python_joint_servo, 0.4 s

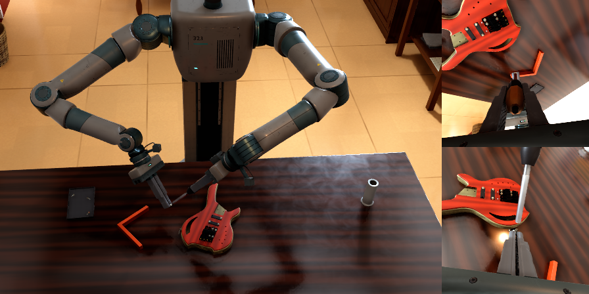R joints 52 60 -78 125 -140 45 16, 572 -191 102, 52 45 -73, 79 -57 21, 2. L joints 97 18 -108 84 -49 53 98, 614 -83 238, -20 -57 -80, 79 -58 21, 27. Torso joints 733. Base. Camera 1805 -134 1547, -72 7 -69, 8 100 3
right.servo_j([0.912, 1.046, -1.359, 2.182, -2.444, 0.789, 0.282])
right.gripper.move(0.002)
left.servo_j([1.691, 0.316, -1.881, 1.462, -0.856, 0.917, 1.716])
left.gripper.move(0.027)
torso.move(0.733)
base.move(0.000, 0.000, 0.000)

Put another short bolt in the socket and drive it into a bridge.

right.servo_j([0.914, 1.050, -1.361, 2.184, -2.438, 0.789, 0.275])
right.gripper.move(0.000)
left.servo_j([1.676, 0.312, -1.882, 1.468, -0.861, 0.895, 1.715])
left.gripper.move(0.000)
